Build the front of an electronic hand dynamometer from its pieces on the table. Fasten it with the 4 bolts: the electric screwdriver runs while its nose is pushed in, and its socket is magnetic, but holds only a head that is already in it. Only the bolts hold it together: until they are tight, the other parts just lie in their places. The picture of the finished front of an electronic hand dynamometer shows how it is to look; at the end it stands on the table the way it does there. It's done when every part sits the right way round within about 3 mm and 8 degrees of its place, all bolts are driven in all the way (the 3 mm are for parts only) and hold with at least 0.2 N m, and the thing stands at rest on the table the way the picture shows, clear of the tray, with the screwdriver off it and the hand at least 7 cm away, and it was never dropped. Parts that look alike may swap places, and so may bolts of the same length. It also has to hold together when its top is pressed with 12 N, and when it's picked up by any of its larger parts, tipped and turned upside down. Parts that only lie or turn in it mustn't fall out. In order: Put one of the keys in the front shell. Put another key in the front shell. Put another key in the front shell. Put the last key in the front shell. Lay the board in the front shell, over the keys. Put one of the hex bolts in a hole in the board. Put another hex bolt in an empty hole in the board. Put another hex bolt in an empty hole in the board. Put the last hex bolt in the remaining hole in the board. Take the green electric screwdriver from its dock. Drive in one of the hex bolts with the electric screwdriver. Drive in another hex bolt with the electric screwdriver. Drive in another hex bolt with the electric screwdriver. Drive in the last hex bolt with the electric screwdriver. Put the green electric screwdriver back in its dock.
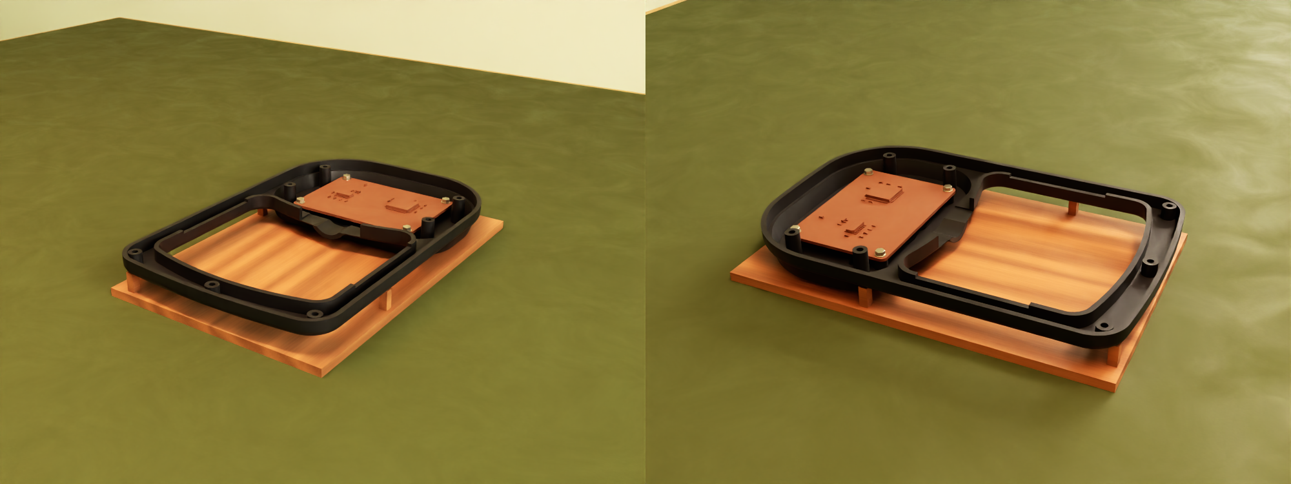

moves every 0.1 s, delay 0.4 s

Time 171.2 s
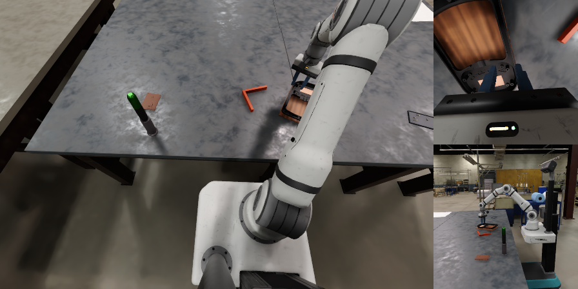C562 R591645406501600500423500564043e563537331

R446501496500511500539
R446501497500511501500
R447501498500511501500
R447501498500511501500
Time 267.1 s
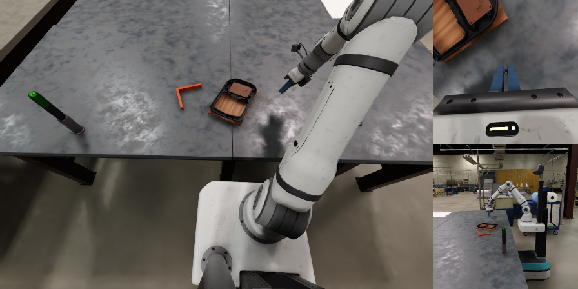C562 R569643396480598504572512568006e558530323

R457513509498487489500
R462518508498490493500
R475522505497493497500
R487523502497496499500
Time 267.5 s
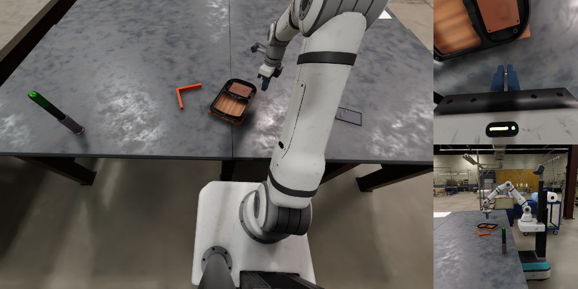C562 R552644400508600495557499582006e541532328

R496517501498499500500
R499509500499500500500
R500504500499500500500
R500502500
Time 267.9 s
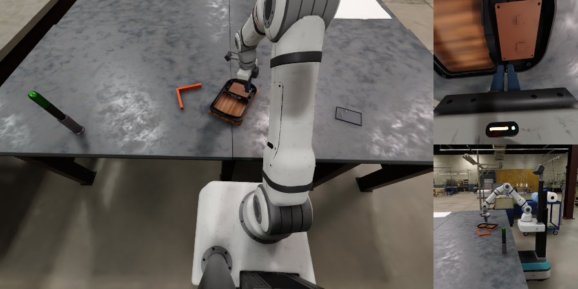C562 R538652403518598493545498589006e534538335

R500502500
hold
hold
hold
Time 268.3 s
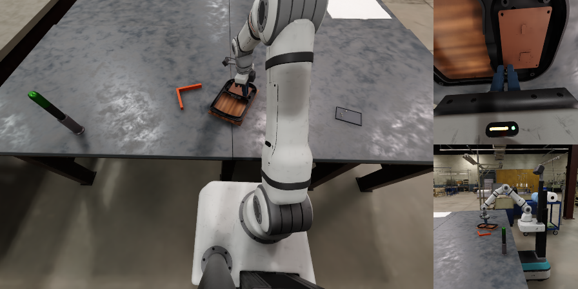C562 R537656403518598491545500590006e533539337

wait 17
R501501500
hold
R500501500
R500501500
R500501500
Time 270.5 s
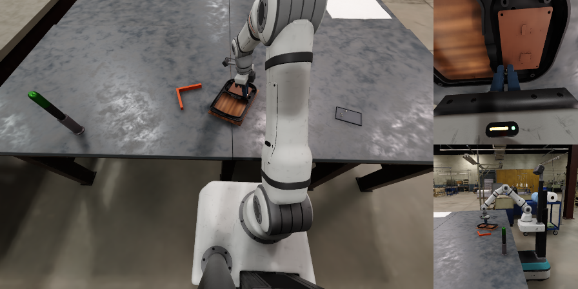C562 R537657403518598491545500590006e533540337

R500501500
R500501499
R500502499
hold
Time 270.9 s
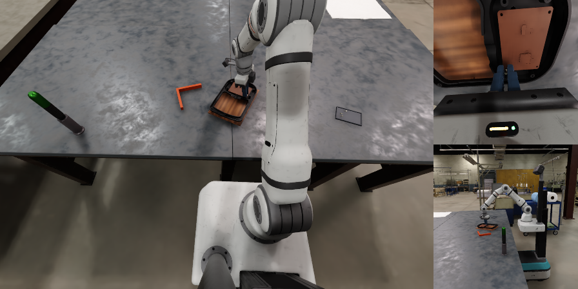C562 R538657403518598491545500590006e534540337

R500501500
R500501500
hold
hold
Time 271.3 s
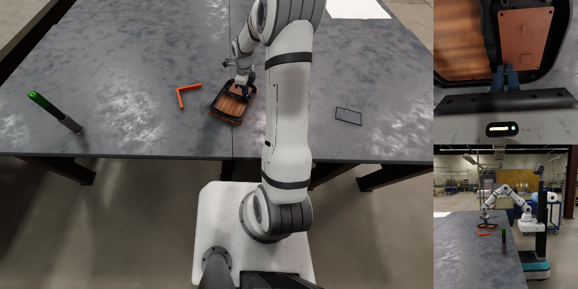C562 R538658403518598491545500590006e533540337

hold
hold
hold
hold
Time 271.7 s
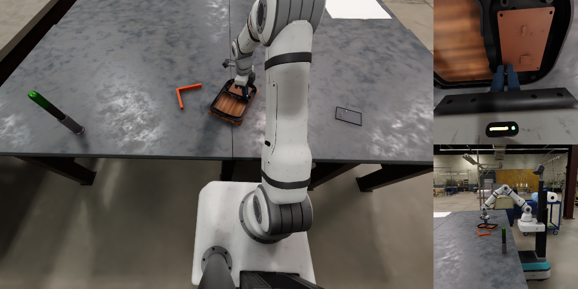C562 R538658403518598491545500590006e533540337

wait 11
R500500500500500500514
R500500500500500500504
hold
hold
hold
hold
hold
hold
hold
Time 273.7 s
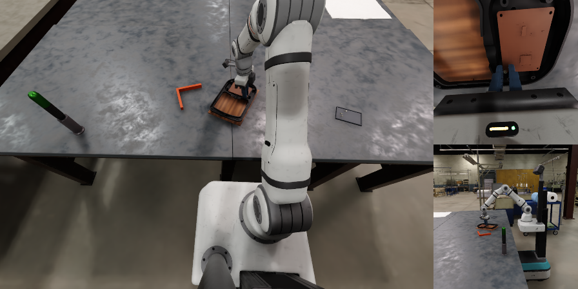C562 R538658403518598491545500590010e533540337

hold
hold
hold
hold
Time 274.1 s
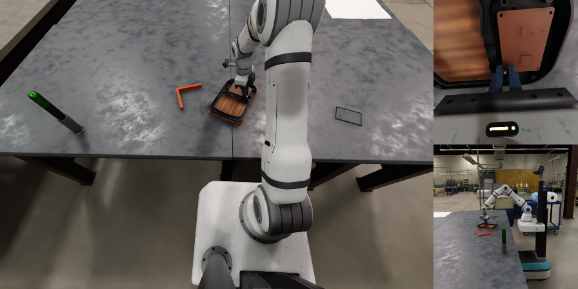C562 R538658403518598491545500590010e533540337

hold
hold
hold
hold
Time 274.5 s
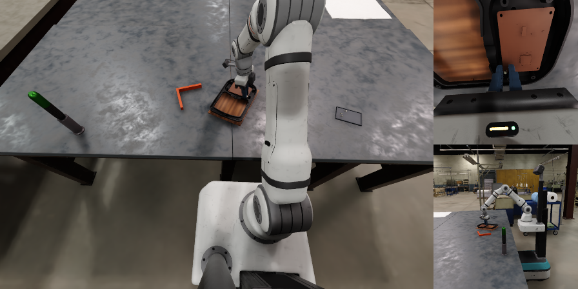C562 R538658403518598491545500590010e533540337

hold
hold
hold
hold
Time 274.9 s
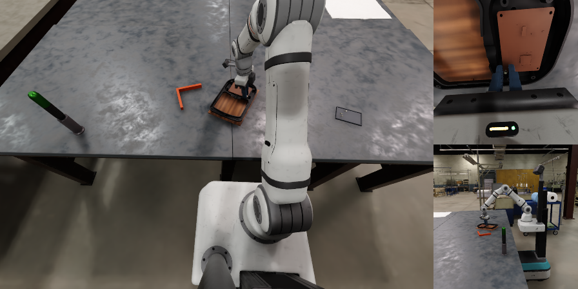C562 R538658403518598491545500590010e533540337

hold
hold
hold
hold
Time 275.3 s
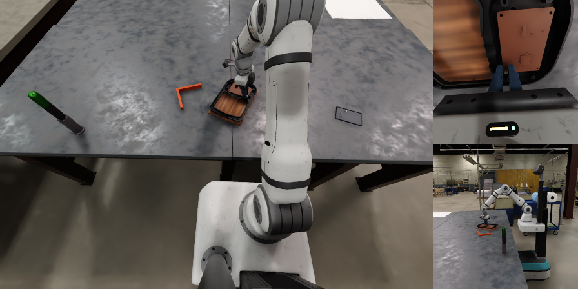C562 R538658403518598491545500590010e533540337

hold
hold
hold
hold
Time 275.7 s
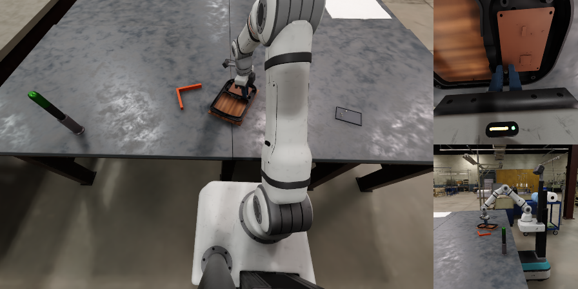C562 R538658403518598491545500590010e533540337

hold
hold
hold
hold
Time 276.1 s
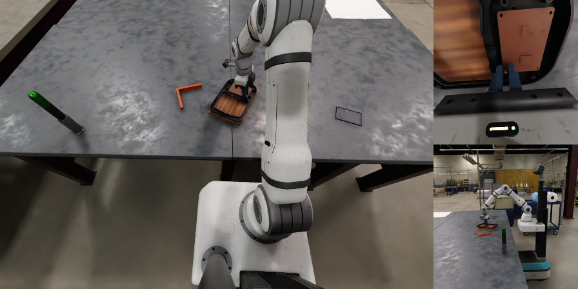C562 R538658403518598491545500590010e533540337

hold
hold
hold
hold
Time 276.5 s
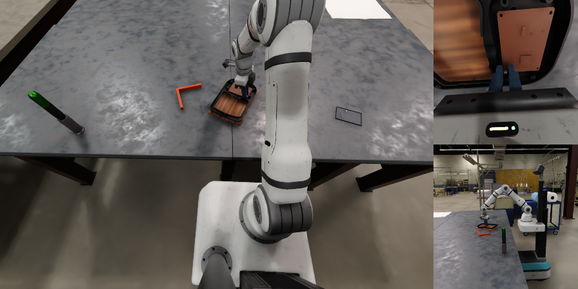C562 R538658403518598491545500590010e533540337

hold
hold
hold
hold
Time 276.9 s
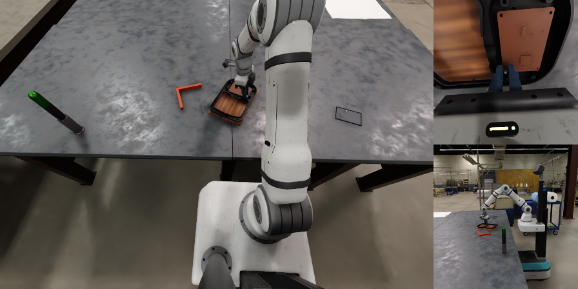C562 R538658403518598491545500590010e533540337

hold
hold
hold
hold
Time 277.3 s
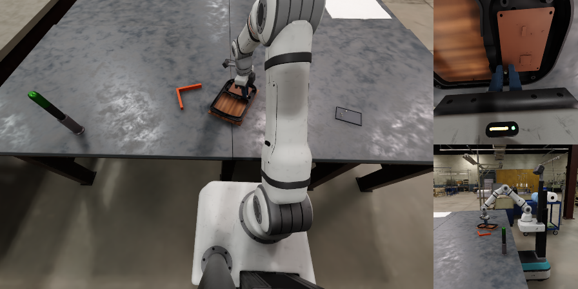C562 R538658403518598491545500590010e533540337

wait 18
R501499499
R501495499
R501489500
R506480498500501500500
R515474496501503500500
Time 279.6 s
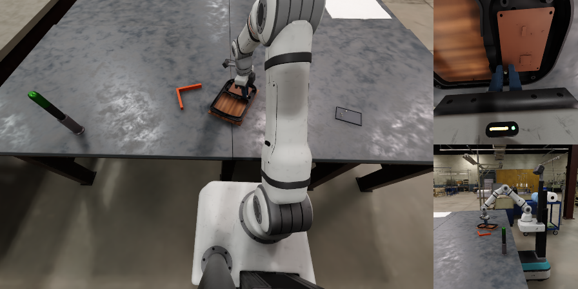C562 R538658403518598491545500590010e533540337

R531475491501506501500
R543481489502510501506
R550488487503515501500
R551493487504518500500
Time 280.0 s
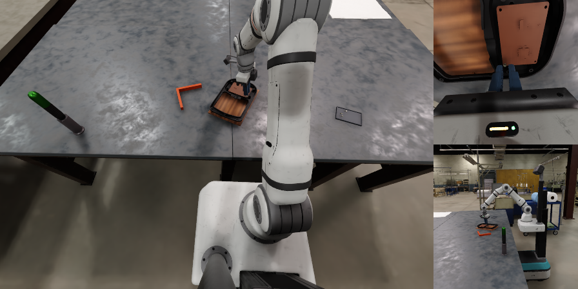C562 R541651402518598491546500589010e535536333

R552496486504520500500
R552498486505522501500
R552499486505523501500
R552500487504523501500
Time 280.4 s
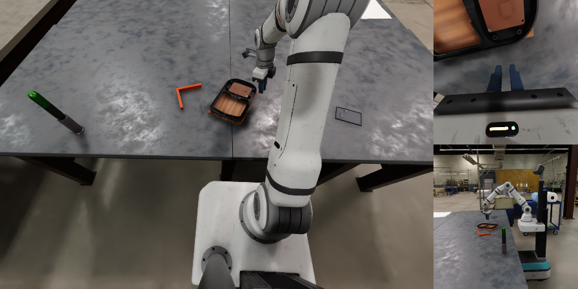C562 R560645397515599492563497578016e545531327

R553501487503523501500
R554501487504523502500
R554500487504523502500
R553500487503523501500
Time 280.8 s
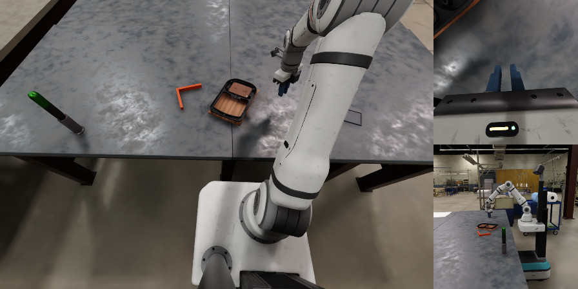C562 R582645391511599495585494553016e556529323

R553500487502522501500
R553501487503522502500
R552502486503523502500
R551505486502522502500
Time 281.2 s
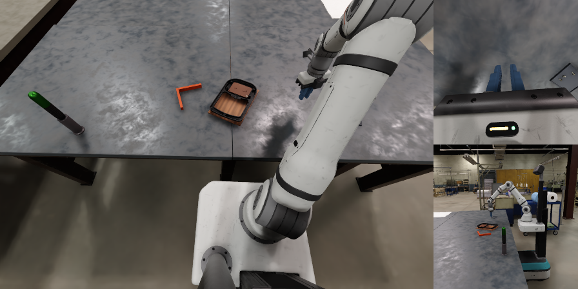C562 R604645385506600497598495521016e567531321

R551508487501519502500
R550512487501516502500
R545517488501512501500
R537520491501507500500
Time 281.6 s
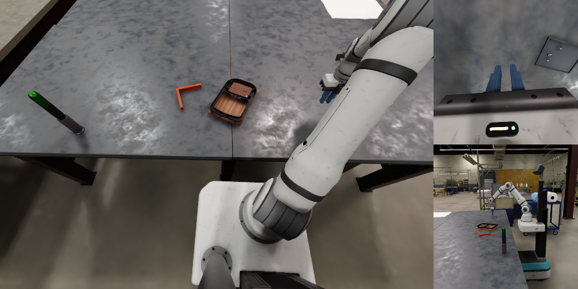C562 R626646380502600499599498489016e579534319

R525523495
R514523498500501499500
R506518499
R502511499
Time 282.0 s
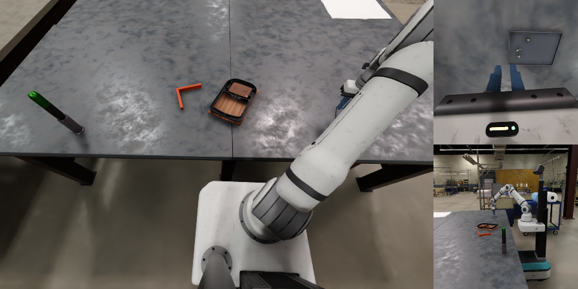C562 R645653375500600500596500471016e591542319

R500504499
hold
hold
R500500500
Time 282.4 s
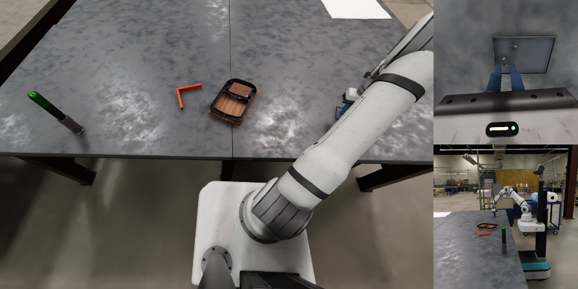C562 R649661374500600500595500470016e595547321

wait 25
R499501499500501500500
R499503499
R499504499
R499504499
R500504499
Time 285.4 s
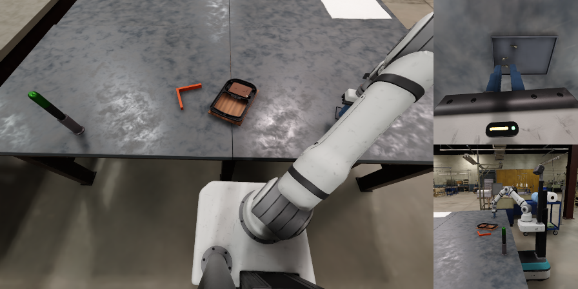C562 R649661374500600500595500470016e595547321

R500503500
R500502500
hold
R500500500500500500493
